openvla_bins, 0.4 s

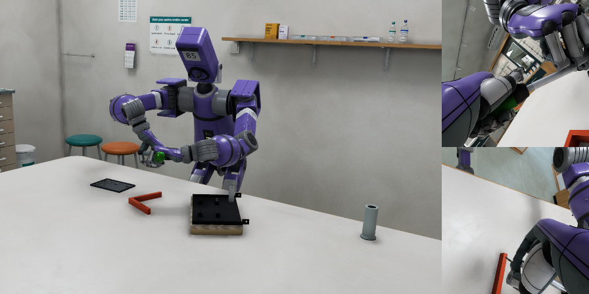R -266 78 1612, -20 97 -11, 92 23 33, 0, tips 20 41 106, 19 53 107, 6 45 63, -10 43 56. L -256 84 1490, -68 73 -3, 73 68 3, 0, tips 65 -95 79, 21 -30 72, 5 -28 60, -11 -25 55. Base. Camera 1324, 4 -97 -23

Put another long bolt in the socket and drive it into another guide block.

126 129 132 128 128 128 0 128 128 128 128 128 128 128 128 128 128 128 128 128 128 128 128 128 128 0 128 128 128 128 128 128 128 128 128 128 128 128 128 128 128
